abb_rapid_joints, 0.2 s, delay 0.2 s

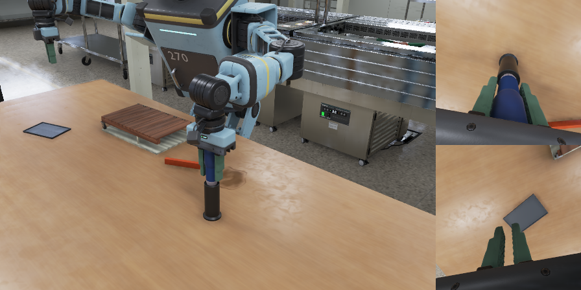R joints 148 73 -107 113 -77 97 -123, 435 -390 253, 0 1 -100, 31 95 1, 12. L joints 115 52 -89 63 -91 88 10, 602 462 128, -1 0 -100, -4 -100 0, 34. Torso joints 389. Base. Camera 1279 960 619, -73 -52 -44, -58 82 0
T_ROB_R: MoveAbsJ [148.4,72.8,-107.4,112.6,-77.4,97.1,-123.0], vmax, fine, tool0;
T_ROB_R: g_MoveTo 12.5;
T_ROB_L: MoveAbsJ [115.5,51.6,-89.3,63.3,-90.7,88.2,9.7], vmax, fine, tool0;
T_ROB_L: g_MoveTo 34.0;
Set_torso [388.6];
Set_base [0.0,0.0,0.0];

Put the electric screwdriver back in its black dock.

T_ROB_L: MoveAbsJ [115.4,51.2,-89.3,62.7,-90.7,88.2,9.5], vmax, fine, tool0;
T_ROB_L: g_MoveTo 53.0;
